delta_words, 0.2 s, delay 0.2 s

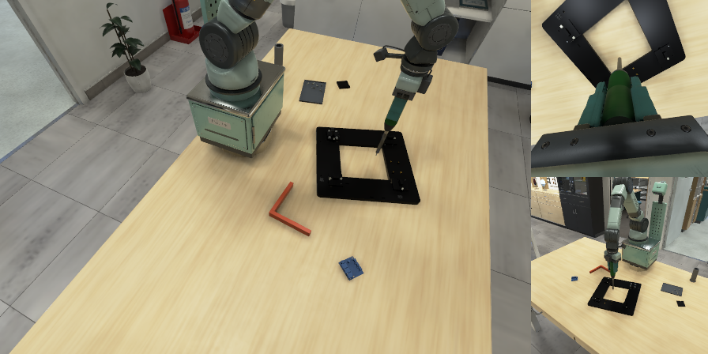R 347 507 617, -1 100 0, 47 0 88, 34. Camera 743, -1 79 61, 100 1 0

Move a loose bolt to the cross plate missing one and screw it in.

R left 60 up 3 away 74 ccw 7 close 34
